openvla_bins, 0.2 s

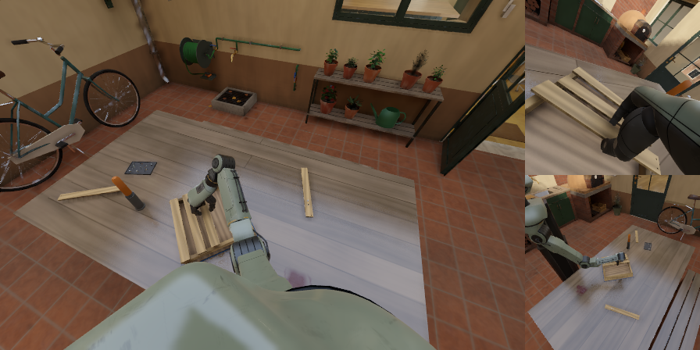R -255 159 873, -2 64 76, -91 30 -28, 17, tips 20 31 149, 20 80 150, 8 54 76, -13 52 68. Base. Head 50 50. Camera 845, 0 -64 -77

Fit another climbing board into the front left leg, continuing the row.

128 134 134 128 128 128 5 128 127 128 128 129 128 128 128 128 128 128 128 128 128 128 128 128
